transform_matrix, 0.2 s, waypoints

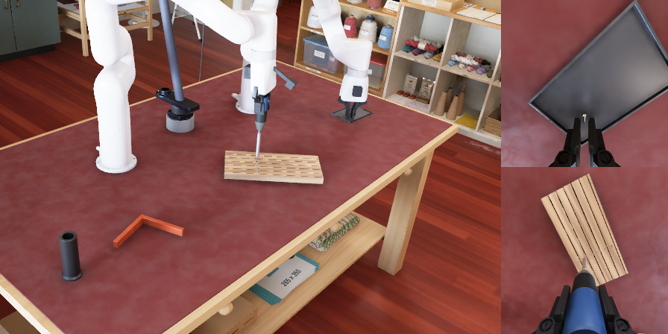R 363 3 214, 7 2 -100, 29 -96 1, 35. L 382 550 33, 3 -4 -100, 73 68 0, 10. Camera 1329 -1255 915, -53 68 -51, 76 65 8
right matrix: 0.953 0.294 0.072 0.363 0.294 -0.956 0.015 0.003 0.073 0.007 -0.997 0.214; gripper: 0.035
left matrix: -0.681 0.732 0.032 0.382 0.731 0.682 -0.041 0.550 -0.052 -0.004 -0.999 0.033; gripper: 0.010

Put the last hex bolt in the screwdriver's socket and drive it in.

right matrix: 0.953 0.295 0.070 0.362 0.294 -0.956 0.017 0.003 0.072 0.005 -0.997 0.208; gripper: 0.001
left matrix: -0.681 0.731 0.033 0.382 0.730 0.682 -0.040 0.550 -0.052 -0.003 -0.999 0.029
